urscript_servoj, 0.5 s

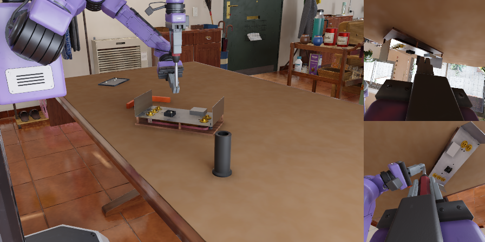R joints 147 -11 23 78 18 -80 62, 535 -37 990, 0 0 -100, -22 -98 0, 28. L joints 115 7 27 77 51 -62 77, 538 -24 843, -18 -79 -58, 98 -22 0, 2. Torso joints 662. Base. Camera -7 -1072 1155, 45 82 -35, 88 -48 -2
servoj([2.5612, -0.1904, 0.4052, 1.3569, 0.3202, -1.3967, 1.0888]) # right
rq_move(178) # right
servoj([2.0004, 0.1259, 0.4644, 1.3398, 0.8887, -1.0768, 1.3439]) # left
rq_move(250) # left
set_torso([0.662])
set_base([0.000, 0.000, 0.0000])

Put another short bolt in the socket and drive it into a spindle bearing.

servoj([2.5833, -0.1552, 0.4113, 1.3797, 0.3059, -1.4109, 1.0882]) # right
rq_move(255) # right
servoj([2.0026, 0.1303, 0.4659, 1.3398, 0.8903, -1.0820, 1.3457]) # left
rq_move(255) # left
set_base([0.000, 0.000, 0.0001])
